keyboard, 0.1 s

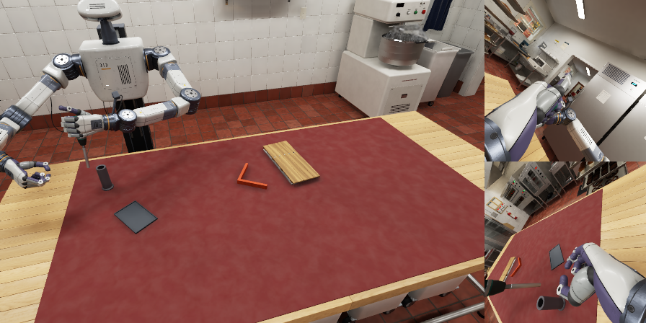R -686 653 820, 82 32 47, 38 29 -88, 6, tips 18 32 106, 18 62 108, 6 43 74, -10 40 66, -21 39 59. L -652 497 931, -100 -5 5, 3 29 96, 0, tips 65 -95 79, 22 -43 76, 5 -41 75, -11 -38 74, -29 -45 75. Base. Camera 833, 0 59 81, 100 0 0

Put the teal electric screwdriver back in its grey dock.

R> x1
